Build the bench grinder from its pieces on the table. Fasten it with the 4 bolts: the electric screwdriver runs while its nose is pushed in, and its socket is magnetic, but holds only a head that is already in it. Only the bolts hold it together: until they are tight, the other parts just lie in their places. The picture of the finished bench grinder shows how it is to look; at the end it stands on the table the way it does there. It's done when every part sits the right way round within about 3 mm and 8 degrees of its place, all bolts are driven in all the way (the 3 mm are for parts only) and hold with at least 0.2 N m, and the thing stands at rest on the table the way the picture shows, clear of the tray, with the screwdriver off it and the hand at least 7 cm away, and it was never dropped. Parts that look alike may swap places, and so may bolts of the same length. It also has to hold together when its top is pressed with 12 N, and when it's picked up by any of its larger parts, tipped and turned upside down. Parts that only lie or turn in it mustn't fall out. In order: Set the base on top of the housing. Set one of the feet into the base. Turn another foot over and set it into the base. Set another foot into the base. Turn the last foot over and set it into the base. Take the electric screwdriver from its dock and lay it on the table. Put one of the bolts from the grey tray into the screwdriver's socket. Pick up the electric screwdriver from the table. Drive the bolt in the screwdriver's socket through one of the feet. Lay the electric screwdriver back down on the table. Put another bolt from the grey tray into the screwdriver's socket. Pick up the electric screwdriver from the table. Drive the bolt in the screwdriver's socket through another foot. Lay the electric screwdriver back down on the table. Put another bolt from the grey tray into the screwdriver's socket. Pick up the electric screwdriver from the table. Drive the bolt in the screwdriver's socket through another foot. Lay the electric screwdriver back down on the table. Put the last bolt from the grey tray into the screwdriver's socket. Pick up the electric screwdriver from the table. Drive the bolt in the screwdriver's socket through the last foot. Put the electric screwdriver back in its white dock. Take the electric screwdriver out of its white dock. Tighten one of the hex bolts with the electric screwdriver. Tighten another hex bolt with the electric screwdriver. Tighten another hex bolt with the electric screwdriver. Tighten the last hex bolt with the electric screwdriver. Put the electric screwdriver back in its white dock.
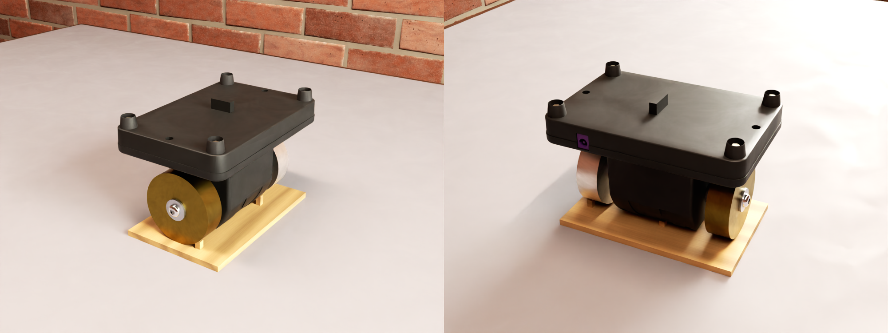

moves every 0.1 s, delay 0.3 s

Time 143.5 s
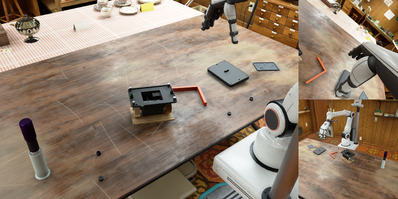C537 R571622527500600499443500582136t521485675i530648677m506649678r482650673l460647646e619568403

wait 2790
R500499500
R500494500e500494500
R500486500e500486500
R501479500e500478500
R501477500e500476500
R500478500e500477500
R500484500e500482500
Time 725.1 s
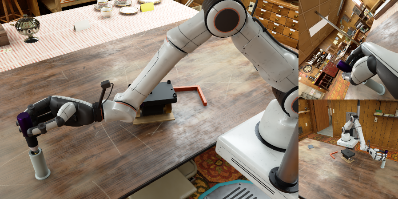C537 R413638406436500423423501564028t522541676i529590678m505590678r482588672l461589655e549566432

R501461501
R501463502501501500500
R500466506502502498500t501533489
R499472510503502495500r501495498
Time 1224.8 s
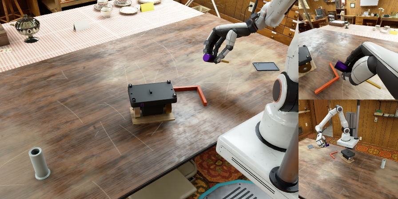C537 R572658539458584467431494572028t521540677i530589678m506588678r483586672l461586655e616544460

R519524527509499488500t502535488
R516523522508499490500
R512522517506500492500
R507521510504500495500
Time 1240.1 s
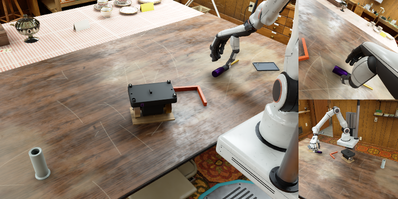C537 R588673561485598486428499569053t521529676i530603678m505603678r482604673l461607655e617548469

Rt500499501i500503501m500499499
Rt500490503i499514503m501486492r500493497l501498500
Rt500475503i496529502m502465467r501473481l504479494
Rt500464499i493532499m502465447r503457454l509454473
Rt500469496i495525496m499481447r503464435l508455447
Rt500481496i495519495m501491465r502485448l503476445
Ri497509497m501497489r501499473l501495465
Rm501498493l501500488
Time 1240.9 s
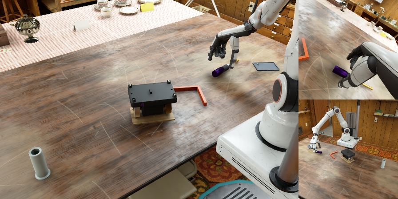C537 R588673560485598486428499569082t521497678i526635680m507566631r484563636l468568636e617548469

Rr500500497l501500497
Rl501500497
hold
Rl500500497
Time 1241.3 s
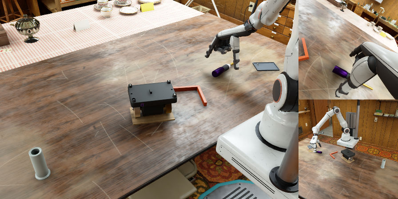C537 R588673561485598486428499569099t521484675i522648676m508562609r486557596l470555590e617548469

Rl500500498
Rt500505501i500497501l500501498
R503500500t500510502i500488502
R508500502t500514501i500483502
R517500505t500513500i500486500
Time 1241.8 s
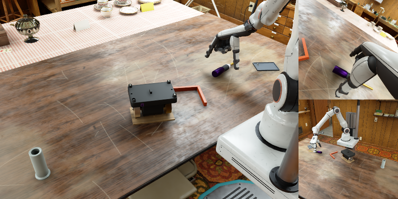C537 R588673561485598486428499569097t521486676i521648676m509562606r486557594l470555586e617548469

R526501508500500501500t500510500i500489500
R523502507t500510500i500489500
R511501503t500512500i500488500
R513500505t500511500i500489500
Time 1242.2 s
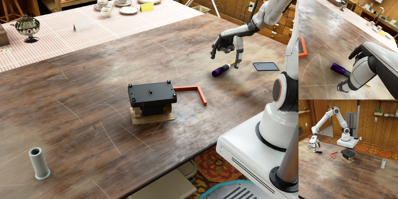C537 R595673563485598486428499569071t521503677i521628678m509562606r486557594l470556585e619549471

R529502510500500500500t500510500i500488491
R531502510t501508497i501488484
R515501504t500509490i502489480
R514501504500500500500t501510482i502491488
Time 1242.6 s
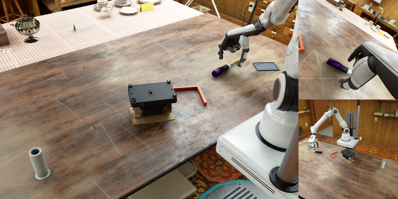C537 R604674566484598486428498569049t521516677i521611676m509561606r486557594l470556585e623552475

R529502511t500506488i501490495
R543503516501500501500t501504490i501494499
R547503516502499501500t502508494i501495500
R533502510t502511495i501495500
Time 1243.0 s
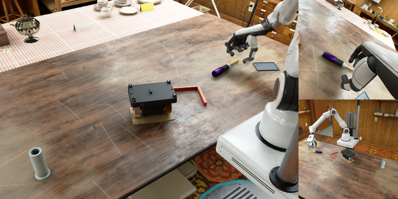C537 R611675569484598486428498569030t523528663i524598657m509561606r486557594l470556585e626553477

R515501504t501510498
R512501504500499499500t500506499i500497500
R525503509501499499500t500502500
R526503509502499500500t500501500
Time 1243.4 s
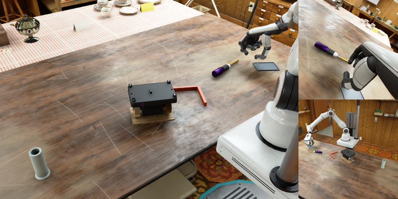C537 R628676575482598487427496568015t524540655i525590657m509561605r486557594l470556585e634560483

R513502503t500502500
R507502502t500501499i500498499r500500499
R513504504501499499500t501504498i501494498m500500497r500501496l501500497
R514504504t501507497i501492496m500499495r500500496l501500496
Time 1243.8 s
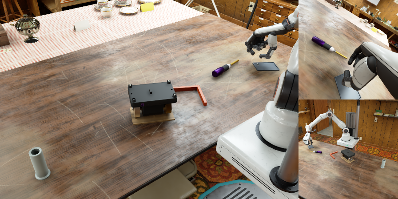C537 R637677578482598488426495567011t524542655i525589657m509561605r486557594l470556585e638564486

R507502501t500501501i500502501m500501501r500500501l500500501
Ri499505502m500501503
Ri499502502
Rt500504500i500496500
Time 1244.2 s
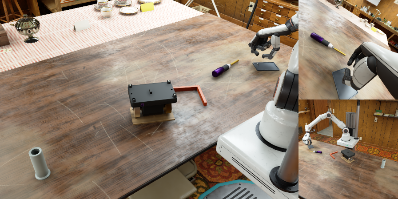C537 R642679579483598489425495566002t525548652i526583654m509561601r486557591l470556582e641567488

Rt500504499i500497499l501500499
Rt501511496i502491496m500500497r500501497l501500497
Rt502516493i503485493m500500495r500500496l501500496
Rt502515493i503486493r500500496l501501496
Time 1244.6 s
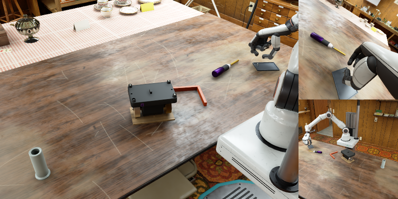C537 R641679579483598489425495566004t524548655i525585656m509562605r486557594l469556585e641567488

Rt501509497i501492497m500500495r500500496l501501496
R501501499t499492504i498508505m500500503r500500503l500500503
R502503500m500499505r500500503l500499502
R502503500t499492503l500500502
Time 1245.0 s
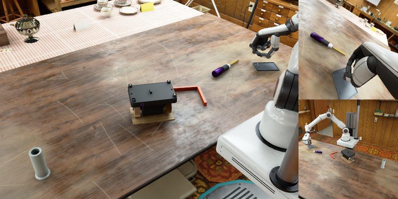C537 R641679579483598489425495566000t526559650i528575652m509562600r486557589l470556580e641567488

Rm499501503r500500503l500500502
hold
hold
hold
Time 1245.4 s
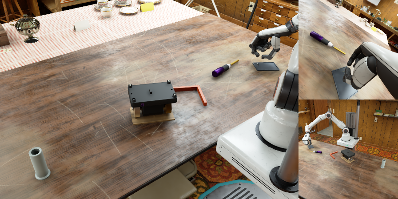C537 R642681580483598489425495566000t525551654i526583657m509561604r486557591l470556582e642567489

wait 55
R499502499
R499508499
R499515498500501500500
R499519498
R499518499501501500500
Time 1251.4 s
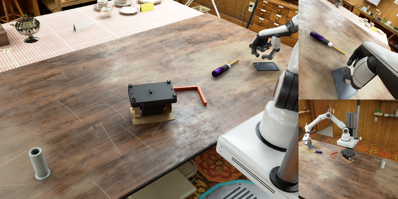C537 R642681580483598489425495566001t524550655i526584657m508562605r486557594l470556584e642568489

R499514499
R500509499
R500504499
R500502499
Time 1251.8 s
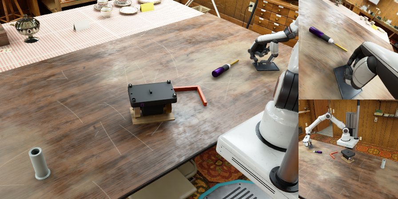C537 R642689579483598489426494567001t524550655i526584657m508562605r486557594l470556584e643571491

hold
hold
hold
hold
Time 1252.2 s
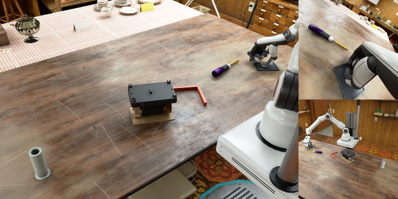C537 R642691580483598490426494567001t524550655i526583656m508562605r486557594l470556584e644572492

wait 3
Ri499500501
R500500499
hold
hold
Rt500503499i500498499m500500499r500500499
Rt501505498i501496498m500500495r500500496l501500496
Rr500500496l501501496
Rm500500495r500500496l501501496
Rt500502500i500498500m500500496r500500496l501501497
R499499499m500500496r500500496l500501497
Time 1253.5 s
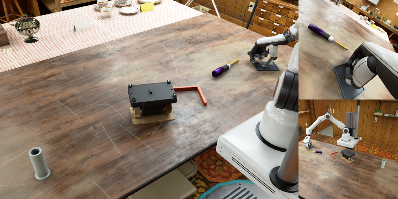C537 R642692580483598490426494567000t525553654i526581656m509562603r486557593l470556583e644572492

R499500499t500502500i500498500m500500496r500501496l500501497
Ri500499500m500500496r500501496l500501497
R500500499t500502500i500498500m500500496r499501496l500501497
R500500499t500502500m500501496r499501496l500501497
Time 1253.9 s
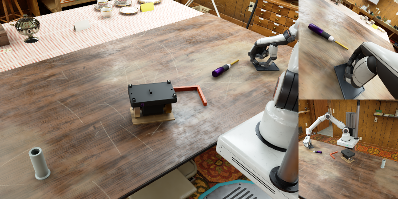C537 R642692580483598490426494567000t525556653i526578655m509562596r486557586l470558578e643572492

R500501499t500502500i500498500l500501497
Rt500502499m500502498r500502498
hold
R499500499t499502500i500498499r500502499
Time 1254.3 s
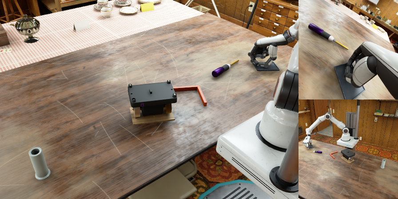C537 R642692579483598490426494567000t525558653i526576655m509563591r486558581l469559574e644572492

Rm500500499r499502499
Rt500502500
hold
hold
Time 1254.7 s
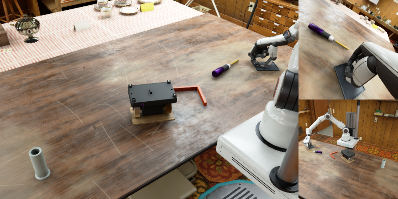C537 R642692579483598490426494567000t525558653i526576655m509564590r486560580l469559572e644572492

hold
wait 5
R499498499
R499496499
R499494499t500503499i500497499
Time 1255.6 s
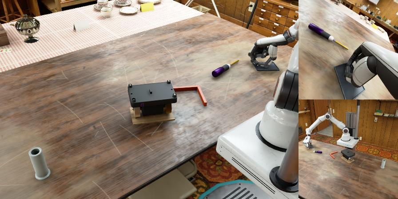C537 R642692579483598490426494567000t525558653i526576655m509564589r485561579l469560572e644572492

R500494499
Rt500501500i500499500m500500501r500500501l500499501
Rt500502499i500498499m500499502l501499502
Rt500503499l501500501
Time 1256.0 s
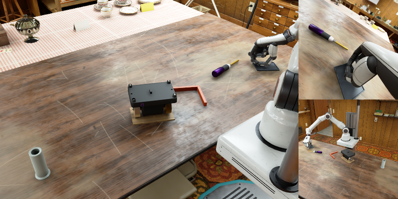C537 R642691579483598490426494567000t525559653i527575655m509564589r485561579l469560572e643571492

Rm500500501
Ri500497499m500501500r500500499
Rm500501499l500500499
hold
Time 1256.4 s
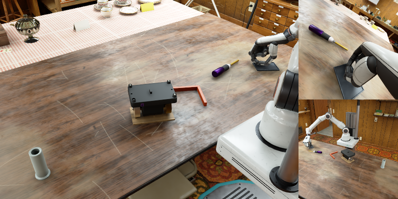C537 R642690579483598490426494567000t525559653i527575655m509563590r486561581l469559573e643571491

Rr500501499
Rt501503498
hold
hold
hold
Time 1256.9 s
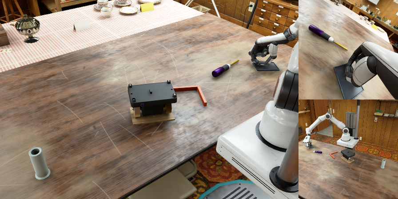C537 R642690579483598490426494567000t525559654i527575655m509564589r486561580l469559572e643571491

hold
hold
hold
hold
hold
hold
hold
hold
hold
Rt501504498
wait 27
Ri500498499
hold
hold
Rt501503499i500499500m500500501l501500501
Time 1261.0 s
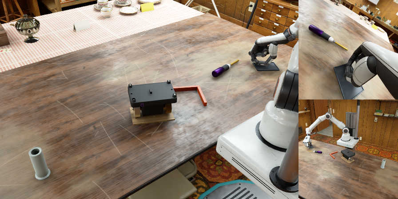C537 R642690579483598490426494567000t525559654i527575655m509564589r486561580l469559572e643571491

Rm500499502r500499502l501499502
Rm500499503
Rm500499503r500499502l501499502
Ri500498499
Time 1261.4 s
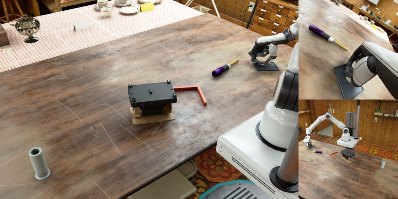C537 R642690579483598490426494567000t525559654i527575656m509564589r486561580l469559572e643571491

hold
Rm500500501r500500501
hold
hold
hold
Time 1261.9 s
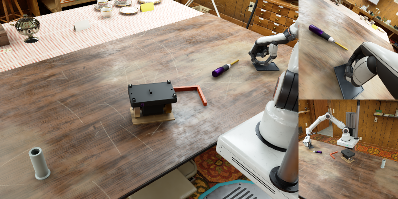C537 R642690579483598490426494567000t525559654i526575656m509562593r486560583l469558575e643571491

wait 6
Ri500498500
hold
hold
hold
hold
hold
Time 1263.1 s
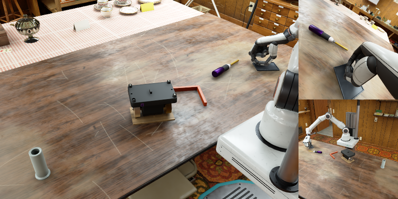C537 R642690579483598490426494567000t525559654i526575656m509562593r486560583l469558575e643571491

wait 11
Rt500504497
hold
hold
R499497499m500500501r500499500l501500501
R499495500499501500500m500500502r500499501
R499493501497502500500l500500502
R498491502495504500500
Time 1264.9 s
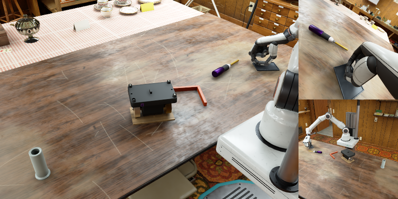C537 R642690579483598490426494567000t525559654i526575656m509562593r486560583l469558575e643571491

R497490502492507499500m500500501r500500501
R497491504489509498500
R497492505488511498500
R496493505488512498500
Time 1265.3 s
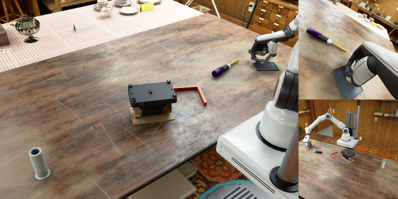C537 R641687580482597483431500572000t525559654i526575656m509562595r486559585l469558577e642570491

R496493505488513497500
R496494504488513497500
R496494504489513497500t501504498
R496494504489514496500
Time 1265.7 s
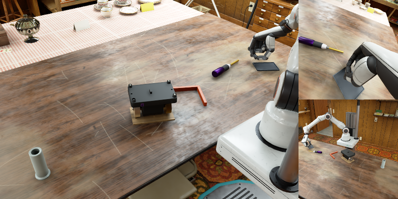C537 R640684581480593469443515581000t525559654i526575656m509562595r486559585l469558577e640571493

R497493504490515495500
R496493504491515495500
R496494503491514495500
R497495503491515495500
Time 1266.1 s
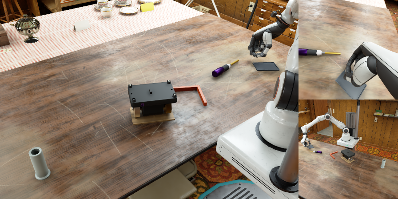C537 R638681583476587456466535587000t525559654i526575656m509562595r486559585l469558577e637572495

R497495504492515495500
R497496503493515495500
R497497502493516494500
R497498502494516494500
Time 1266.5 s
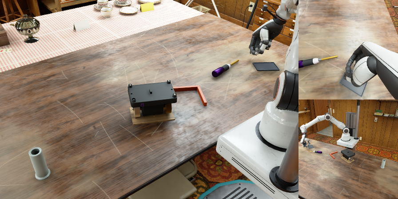C537 R637679585471582450489549587000t525559654i526575656m509562595r486559585l469558577e634572496

R497499503494515494500
R497500502494516493500
R496500501495516493500
R496498501496516493500
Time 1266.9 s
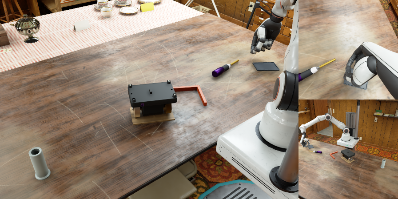C537 R635679586464579450515558580000t525559654i526575656m509562595r486559585l469558577e632572497

R497498501496516493500
R496499501496516493500
R496499501497516493500
R496498501498516492500
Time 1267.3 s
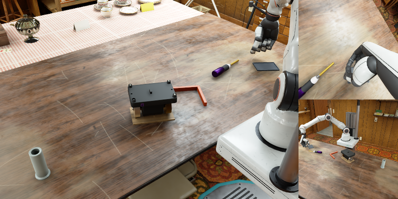C537 R634679587460579453538561570000t525559654i526575656m509562595r486559585l469558577e629571497

R496498501498516492500
R496498501499516492500
R495498501500516491500
R495498500500516491500
